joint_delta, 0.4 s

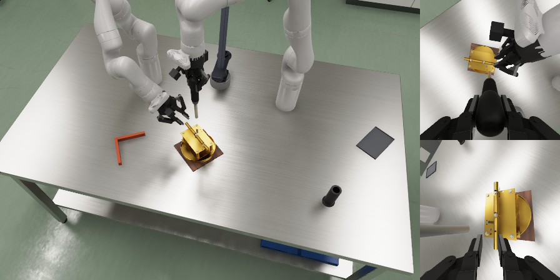R joints -16 29 -38 119 -35 35 54, 382 -66 176, -8 60 -79, 67 -56 -49, 24. L joints 41 19 -12 74 4 86 -22, 357 -12 362, 1 -2 -100, -50 -87 1, 34. Camera 1139 258 1235, -54 -15 -83, -25 97 -1

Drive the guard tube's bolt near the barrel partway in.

R389548356624353280680500 L474523508532503444531490
